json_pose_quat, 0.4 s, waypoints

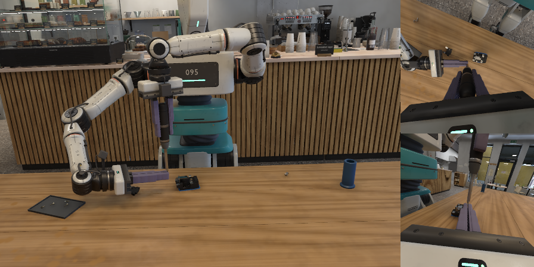R 425 -90 70, -34 94 -9, 94 34 0, 2. L 423 -81 222, -1 0 -100, -50 87 0, 31. Base. Camera 1406 72 552, -94 -4 -33, -3 100 -4
{"right": {"position": [0.425, -0.090, 0.070], "rotation": [0.552, -0.425, -0.605, -0.386], "gripper": 0.002}, "left": {"position": [0.423, -0.081, 0.222], "rotation": [0.004, 0.260, -0.966, 0.001], "gripper": 0.031}, "base": [0.000, 0.000, 0.000]}

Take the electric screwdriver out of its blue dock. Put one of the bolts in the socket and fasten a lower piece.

{"right": {"position": [0.425, -0.090, 0.071], "gripper": 0.000}, "left": {"position": [0.423, -0.081, 0.221], "rotation": [0.001, 0.260, -0.965, 0.001], "gripper": 0.021}}
